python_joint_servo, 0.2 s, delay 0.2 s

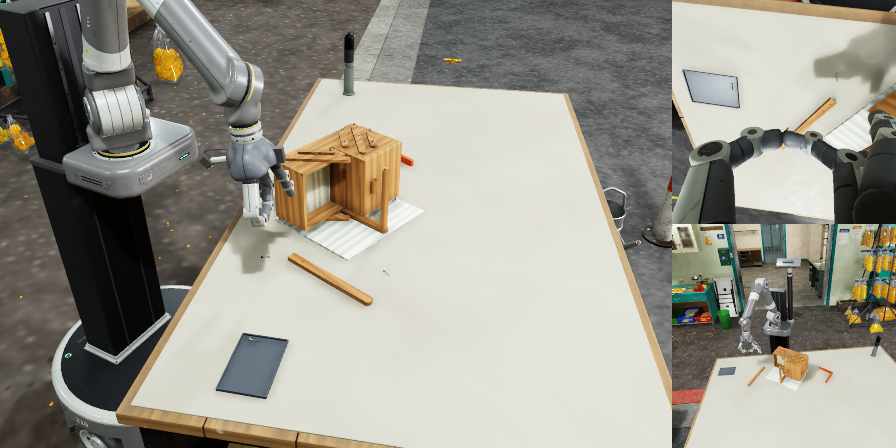R joints 31 12 21 115 -18 51 -132, 548 -99 190, 16 -1 -99, -35 93 -6, 0, tips 0 -13 158, 30 112 166, 0 8 160, -30 114 166. Torso joints 673. Base. Camera 1168 -934 855, -40 73 -55, 88 48 0
arm.servo_j([0.540, 0.218, 0.361, 2.015, -0.316, 0.894, -2.310])
arm.gripper.move(0.000)
arm.move_thumb(0.000, -0.013, 0.158)
arm.move_index(0.030, 0.112, 0.166)
arm.move_middle(0.000, 0.008, 0.160)
arm.move_ring(-0.030, 0.114, 0.166)
torso.move(0.673)
base.move(0.000, 0.000, 0.000)

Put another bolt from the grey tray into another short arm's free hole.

arm.servo_j([0.409, 0.076, 0.424, 2.051, -0.414, 1.025, -2.173])
arm.move_thumb(0.000, -0.011, 0.157)
arm.move_middle(0.000, 0.006, 0.158)
arm.move_ring(-0.030, 0.113, 0.166)
